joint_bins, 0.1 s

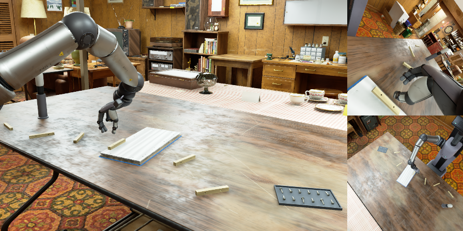R joints 129 22 16 85 11 -57 -113, 499 -109 72, 1 1 -100, -20 98 1, 27, tips 12 19 105, 20 59 106, 6 58 105, -9 34 55. Torso joints 655. Base. Camera -221 -957 438, 76 59 -27, 62 -79 1

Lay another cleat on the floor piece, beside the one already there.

134 131 126 137 133 139 131 85 128 128 128 128 128 128 128 128 128 128 128 128 129 128 128 128
